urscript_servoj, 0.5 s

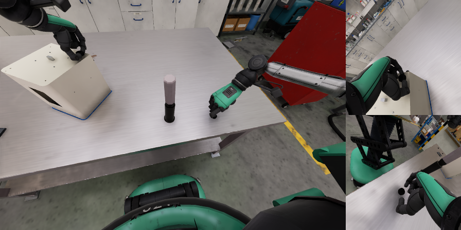R joints 75 80 -77 107 119 -76 -92, 391 -289 20, -1 0 -100, -34 94 0, 21, tips 17 22 106, 17 72 108, 6 44 74, -10 41 66, -22 39 59. L joints 90 50 -64 97 63 -76 33, 624 201 189, 0 0 -100, -99 17 0, 9, tips 17 -29 107, 18 -62 108, 7 -44 68, -10 -42 61, -21 -40 55. Torso joints 173. Base. Camera 169 -18 441, 51 -15 -85, -21 -98 5
servoj([1.3021, 1.3937, -1.3486, 1.8653, 2.0800, -1.3186, -1.6011]) # right
rq_move(199) # right
set_thumb([0.017, 0.022, 0.106]) # right
set_index([0.017, 0.072, 0.108]) # right
set_middle([0.006, 0.044, 0.074]) # right
set_ring([-0.010, 0.041, 0.066]) # right
set_little([-0.022, 0.039, 0.059]) # right
servoj([1.5660, 0.8785, -1.1110, 1.6903, 1.1065, -1.3294, 0.5790]) # left
rq_move(231) # left
set_thumb([0.017, -0.029, 0.107]) # left
set_index([0.018, -0.062, 0.108]) # left
set_middle([0.007, -0.044, 0.068]) # left
set_ring([-0.010, -0.042, 0.061]) # left
set_little([-0.021, -0.040, 0.055]) # left
set_torso([0.173])
set_base([0.000, 0.000, 0.0000])

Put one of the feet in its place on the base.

set_ring([-0.010, 0.040, 0.065]) # right
set_little([-0.021, 0.039, 0.059]) # right
servoj([1.5617, 0.8774, -1.1114, 1.6906, 1.1029, -1.3254, 0.5807]) # left
rq_move(238) # left
set_thumb([0.017, -0.029, 0.105]) # left
set_index([0.019, -0.058, 0.106]) # left
set_ring([-0.010, -0.042, 0.060]) # left
set_little([-0.021, -0.040, 0.056]) # left
set_base([0.000, 0.000, 0.0001])
